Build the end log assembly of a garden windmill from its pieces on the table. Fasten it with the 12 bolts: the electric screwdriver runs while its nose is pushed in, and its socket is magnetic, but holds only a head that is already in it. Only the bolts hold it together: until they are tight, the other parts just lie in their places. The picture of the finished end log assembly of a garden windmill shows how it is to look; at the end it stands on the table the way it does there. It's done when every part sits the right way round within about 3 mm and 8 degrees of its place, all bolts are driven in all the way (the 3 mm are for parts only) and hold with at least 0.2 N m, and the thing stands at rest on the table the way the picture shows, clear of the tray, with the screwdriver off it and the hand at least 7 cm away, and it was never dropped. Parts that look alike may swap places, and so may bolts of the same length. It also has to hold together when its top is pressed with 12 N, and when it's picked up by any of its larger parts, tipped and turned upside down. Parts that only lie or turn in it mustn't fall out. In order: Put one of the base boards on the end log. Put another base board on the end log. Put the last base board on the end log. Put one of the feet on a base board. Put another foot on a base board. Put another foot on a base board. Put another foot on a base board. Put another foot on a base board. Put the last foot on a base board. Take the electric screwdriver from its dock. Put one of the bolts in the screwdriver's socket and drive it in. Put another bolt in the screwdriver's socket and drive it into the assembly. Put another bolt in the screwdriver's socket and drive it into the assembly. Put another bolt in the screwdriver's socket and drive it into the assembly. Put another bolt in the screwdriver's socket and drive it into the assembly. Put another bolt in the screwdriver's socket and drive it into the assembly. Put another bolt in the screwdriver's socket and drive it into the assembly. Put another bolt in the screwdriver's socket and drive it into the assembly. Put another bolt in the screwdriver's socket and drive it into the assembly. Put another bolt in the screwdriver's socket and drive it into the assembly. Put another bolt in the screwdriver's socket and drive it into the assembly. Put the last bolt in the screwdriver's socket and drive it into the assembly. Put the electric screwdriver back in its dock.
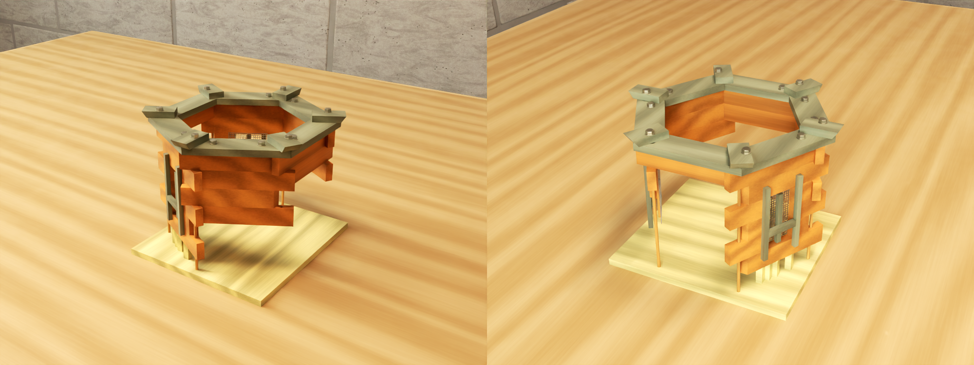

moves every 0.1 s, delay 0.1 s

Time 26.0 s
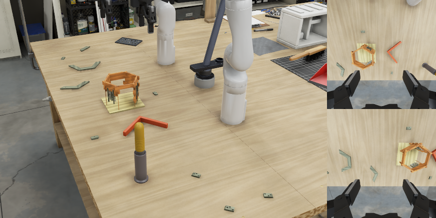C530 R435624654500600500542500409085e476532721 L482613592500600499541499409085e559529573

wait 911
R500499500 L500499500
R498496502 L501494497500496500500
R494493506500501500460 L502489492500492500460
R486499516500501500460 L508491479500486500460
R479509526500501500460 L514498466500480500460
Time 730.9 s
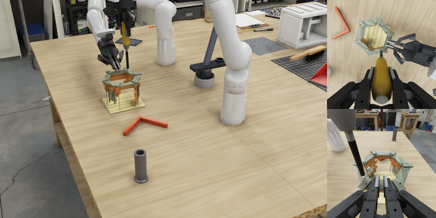C530 R447668628540541418410500456008e409604765 L459628627500600502434498575030e530538593

hold
L500500500
L500502500
L500503500
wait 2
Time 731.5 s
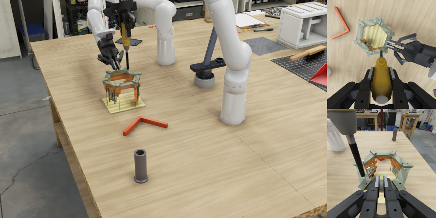C530 R447668628540541418410500456008e409604765 L459629627500600502434498575030e530538593

hold
L500500500
L500501500
L500502500
L500503500
L500503499
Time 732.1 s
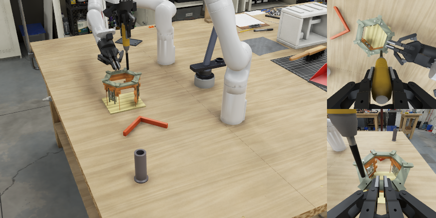C530 R447668628540541418410500456008e409604765 L459629627500600502434498575030e530538593

hold
hold
hold
hold
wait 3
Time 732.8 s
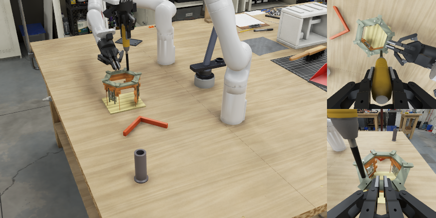C530 R447668628540541418410500456008e409604765 L459630627500600502434498575030e530538593

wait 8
L500502500
R500501500 L500504500
R500502500 L500506500
R500503500 L500507500
hold
hold
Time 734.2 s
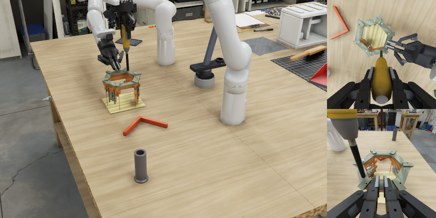C530 R447669628540541418410500456008e409604765 L459631627500600502434498575030e530538593

L500506500
hold
hold
L500506500
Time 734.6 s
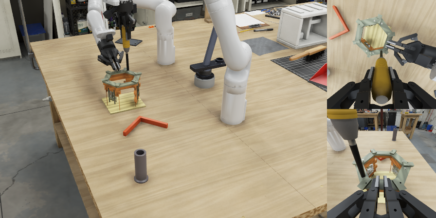C530 R447669628540541418410500456008e409604765 L459631627500600502434498575030e530538593

hold
hold
L499505500
hold
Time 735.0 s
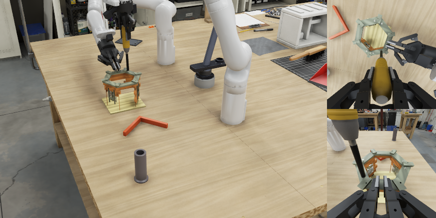C530 R447669628540541418410500456008e409604765 L459631626500600503434498575030e530538593

L500506500
hold
hold
hold
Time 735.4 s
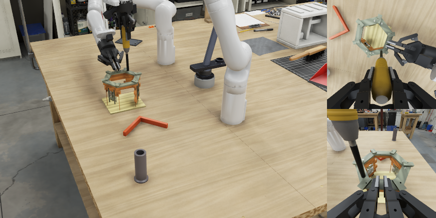C530 R447669628540541418410500456008e409604765 L459632627500600502434499575030e530538593

hold
hold
hold
L500505500
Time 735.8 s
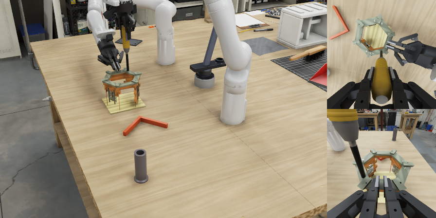C530 R447669628540541418410500456008e409604765 L459632627500600502434498575030e530538593

hold
L501506500
hold
hold
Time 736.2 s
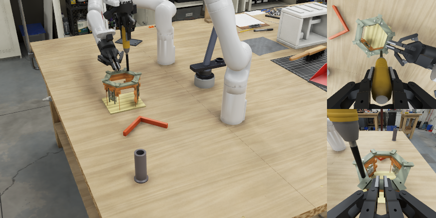C530 R447669628540541418410500456008e409604765 L459632627500600503434498575030e530538593

L500506500
hold
L500506500
hold
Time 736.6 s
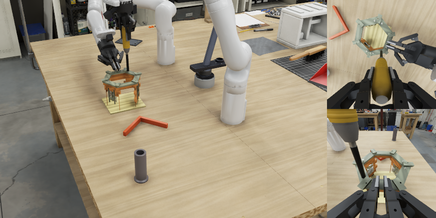C530 R447669628540541418410500456008e409604765 L459632627500600502434499575030e530538593

hold
hold
hold
hold
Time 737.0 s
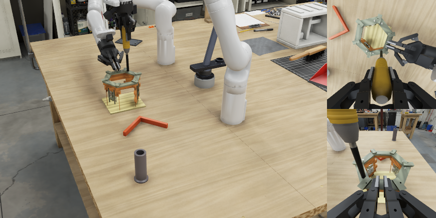C530 R447669628540541418410500456008e409604765 L459632627500600502434499575030e530538593

hold
hold
hold
hold
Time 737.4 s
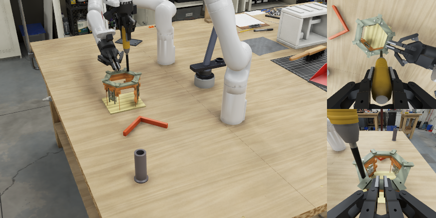C530 R447669628540541418410500456008e409604765 L459632627500600502434498575030e530538593

hold
hold
hold
hold
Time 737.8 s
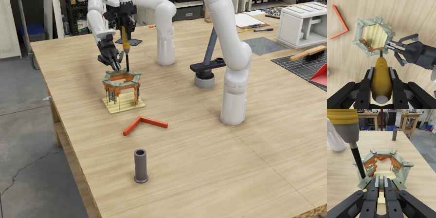C530 R447669628540541418410500456008e409604765 L459632627500600502433498574030e530538593

hold
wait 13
L500503500
L500499500
L500496500
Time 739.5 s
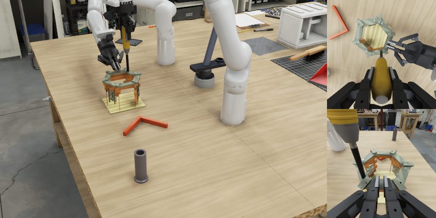C530 R447669628540541418410500456008e409604765 L459632627500600502434498575030e530538593

L500494500
L500491500
L500487501
R499499500 L500483501
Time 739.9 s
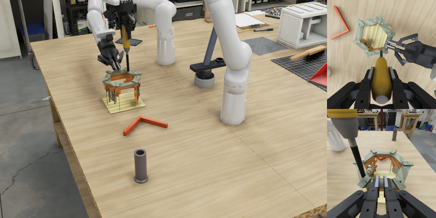C530 R447669628540541418410500456008e409604765 L460631626500600502434499575030e530538593

R500497500 L500479500499500500500
R499495502 L498474502
R497494506 L494475506499500501500
R492493513 L487481510
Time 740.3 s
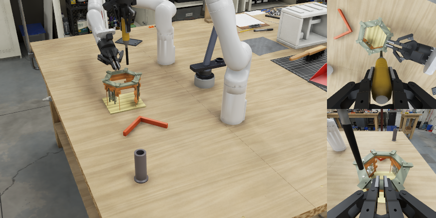C530 R447668628540541418410500456008e409604765 L459622627500600501434499575030e531538593

R487490521 L478488515
R484489529501501499500 L472493517
R486489534504503496500 L471497519
R489490536507505492500 L475498517
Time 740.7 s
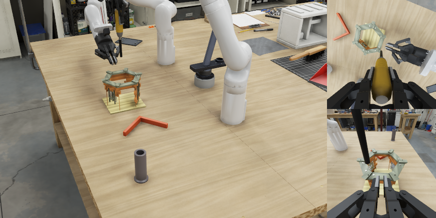C530 R443665635540541418410500456008e415600774 L453616632499600501434499575030e522543598

R491492537511508487500 L482499514
R493495538514511484500 L489499509
R495498539516513483500
R496499539516514482500
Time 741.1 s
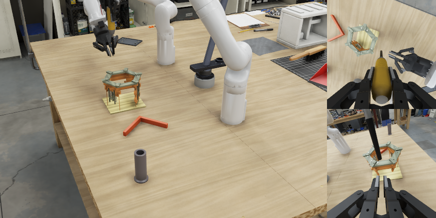C530 R438661652537547420407521469008e427587784 L443615638499600501434499575030e513550603

R496499539516515482500
R496499539516516482500 L500498500
R497499539516516483500
R497501540515516483500
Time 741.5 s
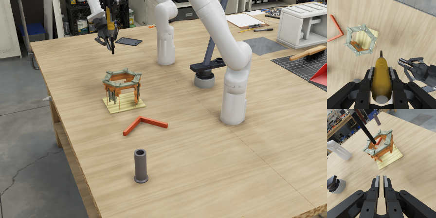C530 R437660669533556424413549498008e442570786 L443615639499600501434499575030e512550603

R499503540515517483500
R499503539515518483500
R499502538515518484500
R498502539514518485500
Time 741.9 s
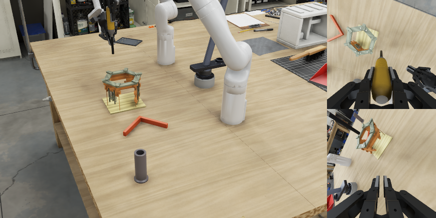C530 R436661686529564429431566531008e456557783 L443615639499600501434499575030e512550603

R497504539514519485500
R497505539513520485500
R497506539513520486500
R497505539513520486500
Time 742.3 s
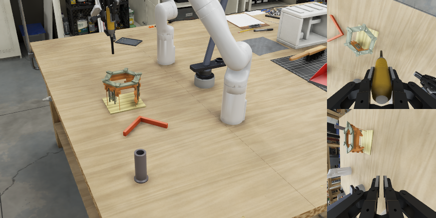C530 R435662703524571434460569560008e466548777 L443615639499600501434499575030e512550603

R497504539513521486500
R497504539512522487500
R498506539512522488500
R499506540511522488500
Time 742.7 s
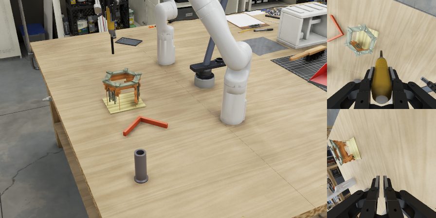C530 R435663720519578440496562579008e472543771 L443615639499600501434499575030e512550603

R501507540511522488500
R501507540511523489500
R499507539510524489500
R498507539510524490500
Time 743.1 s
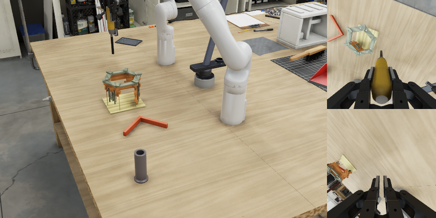C530 R435666736514583447533547582008e474541768 L443615639499600501434499575030e512550603

R498508538510524490500
R499507538509524491500
R500507540508525491500
R501507540508525492500
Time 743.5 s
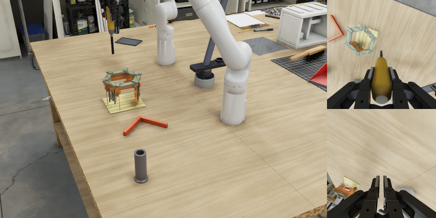C530 R434669753509588454567529569008e475540767 L443615639499600501434499575030e512550603

R500508539508525492500e500502504
R499508538508526492500
R500509537507526493500
R500510537506526494500
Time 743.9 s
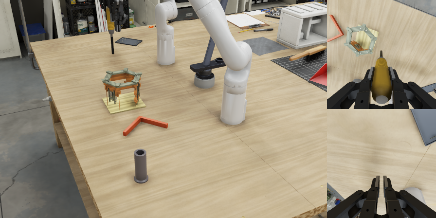C530 R435672770503592461591514540008e474541768 L443615639499600501434499575030e512550603

R499513538506526495500
R498516537506527495500
R499518537505527495500
R501519535504525496500
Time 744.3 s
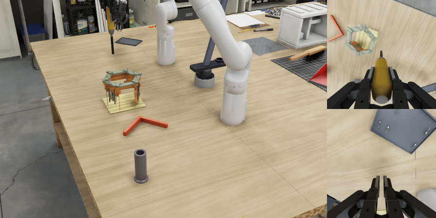C530 R434677785497595469600504503008e472543771 L443615639499600501434499575030e513550603

R503522533504521497500
R502524527503515499500
R500525519502509499500
R499523511
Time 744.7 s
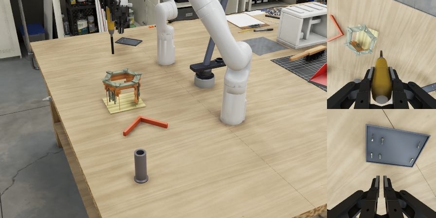C530 R435687799493597475596500472008e468548778 L443615639499600501434499575030e513550603

R498517503501501500500
R499510501
R499504499
hold
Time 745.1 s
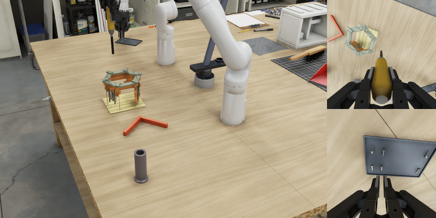C530 R434694802493597476595499468008e465553783 L443615639499600501434499575030e512550603

R500500499
hold
hold
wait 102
R500504500
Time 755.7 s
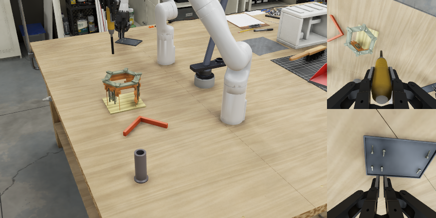C530 R434694802492597476595500469008e465553783 L443615639499600501434499575030e512550603

R501508499500499501500
R501512499
R501513500e500507510
R500511500
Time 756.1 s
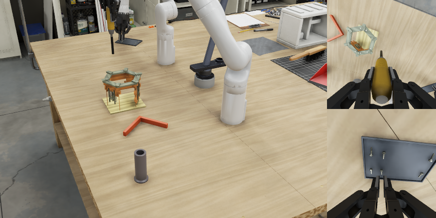C530 R434698802492597476595500469008e464554784 L443615639499600501434499575030e512550603

R500507500
R500503500500499500500
R500502500500499500492
hold
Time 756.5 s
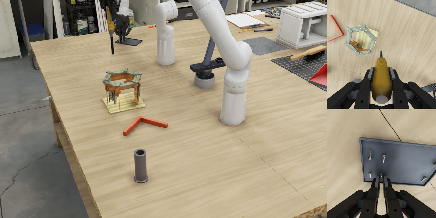C530 R434700802492597476595501470008e464556787 L443615639499600501434499575030e512550603

hold
hold
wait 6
R500501500 L500499500500501500500
R500496499 L500499500500503500500
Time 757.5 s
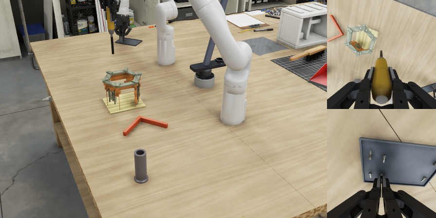C530 R435700802492597476595501470001e464556787 L443615639499600501434499575030e512550603

R501489499 L500499500500505500500
R504477495500496501500 L499500500500507500500
R508469490499491501500 L499500500500510500500
R512466485498484502500 L500500500500510500500
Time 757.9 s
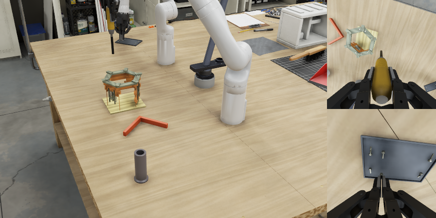C530 R435696801492597476596501472001e466553784 L443615639499600501439499579030e512550603

R516468481496478502500 L500499500500507500500
R518470478495474503500
R517471476494473504500 L500499500500501500500
R517474473494472505500
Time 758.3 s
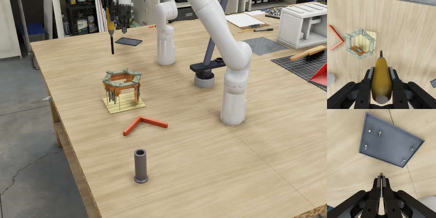C530 R440683794496596472600504496001e474545776 L443615639499600501447499585030e512551603

R517477471494472505500 L500499500
R516479468493473506500e517491490
R514479467492474506500
R512480465492473507500
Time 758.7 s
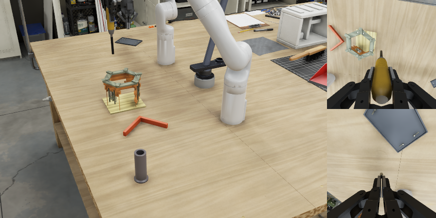C530 R448673783502593464593512536001e481540770 L443615639500600501448499585030e511551603

R511481464492474508500
R509483464492474508500
R508484463491475508500
R506486462490475509500
